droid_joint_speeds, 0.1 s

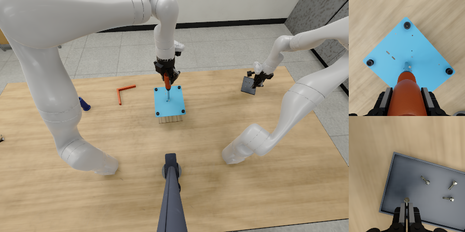R joints -51 50 -31 90 30 49 88, 498 -601 50, 0 1 -100, 98 -18 0, 1. L joints 37 25 -13 81 5 74 -8, 395 -14 279, 1 -1 -100, -67 -74 0, 37. Camera -96 -5 807, 47 -4 -88, -8 -100 0

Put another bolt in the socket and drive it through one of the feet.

[-0.24, -0.17, -0.41, 0.12, -0.40, 0.24, 0.25, 1.00, -0.01, -0.04, 0.00, -0.06, -0.01, 0.10, 0.01, 1.00]
